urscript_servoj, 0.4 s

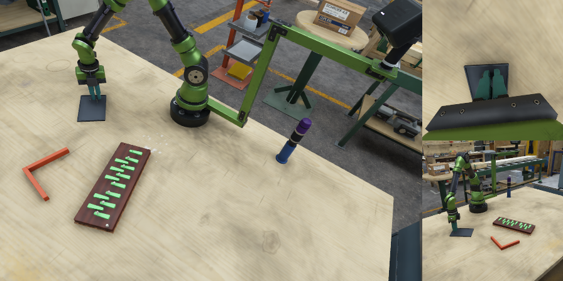R joints 58 29 -1 114 -10 43 -124, 198 -329 783, 0 0 -100, -81 59 0, 10. Camera 654 378 1460, -62 -24 -74, -53 83 18
servoj([1.0171, 0.5109, -0.0140, 1.9887, -0.1814, 0.7461, -2.1683])
rq_move(229)

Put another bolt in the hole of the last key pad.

servoj([0.9596, 0.5354, -0.0816, 1.9908, -0.1128, 0.7180, -2.2176])
rq_move(228)
